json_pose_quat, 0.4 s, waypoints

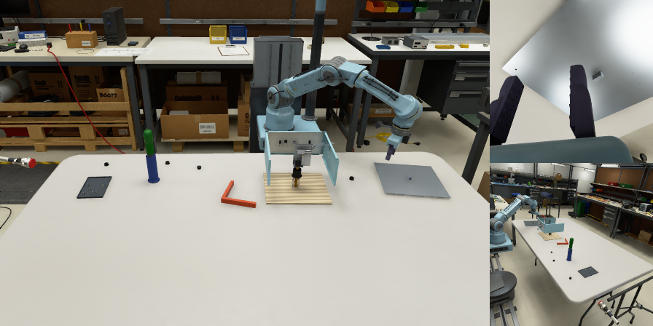R 566 394 118, -6 -8 -100, -79 61 0, 49. Base. Camera 1881 -259 811, -87 4 -49, 4 100 1
{"arm": {"position": [0.566, 0.394, 0.118], "rotation": [0.045, 0.439, -0.897, 0.022], "gripper": 0.049}, "base": [0.000, 0.000, 0.000]}

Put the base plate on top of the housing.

{"arm": {"position": [0.578, 0.403, 0.092], "rotation": [0.028, 0.231, -0.972, 0.010], "gripper": 0.042}}
